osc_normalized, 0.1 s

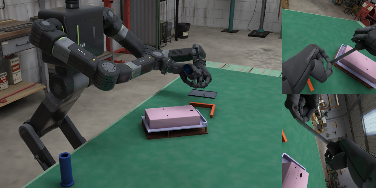R 587 114 189, 68 -34 -65, 69 59 42, 0, tips 16 43 122, 23 55 124, 6 54 123, -10 37 75, -23 36 73. L 542 241 132, -20 -77 -61, -98 13 16, 0, tips 18 -39 106, 19 -51 108, 7 -45 63, -10 -43 56, -22 -41 51. Base. Camera 1081 -1256 719, -46 81 -37, 87 49 -1

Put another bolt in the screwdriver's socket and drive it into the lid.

[0.000, 0.000, 0.000, 0.000, 0.000, 0.000, 1.00, 0.000, 0.000, 0.000, 0.000, 0.000, 0.000, 0.000, 0.000, 0.000, 0.000, 0.000, 0.000, 0.000, 0.000, 0.000, -0.001, 0.009, -0.006, 0.000, 0.000, 0.000, 1.00, -0.009, 0.041, 0.022, -0.010, -0.037, 0.025, 0.000, 0.000, 0.000, 0.000, 0.000, 0.000, 0.000, 0.000, 0.000, 0.000, 0.000, 0.000]
